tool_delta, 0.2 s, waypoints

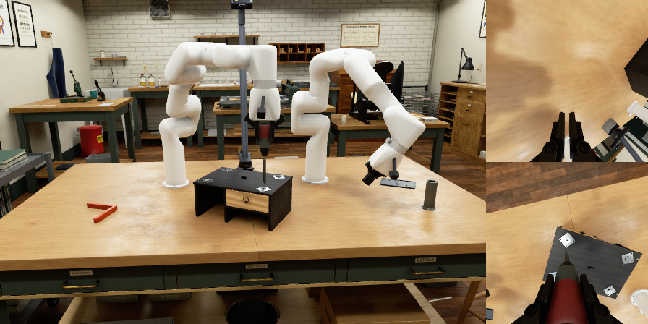R 68 256 1242, -1 100 -1, -99 0 16, 36. L 493 479 1422, -54 83 14, -84 -50 -23, 6. Camera 585, 0 27 96, 100 1 0

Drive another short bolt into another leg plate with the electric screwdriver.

R500500499500500501464 L488457490508506471502
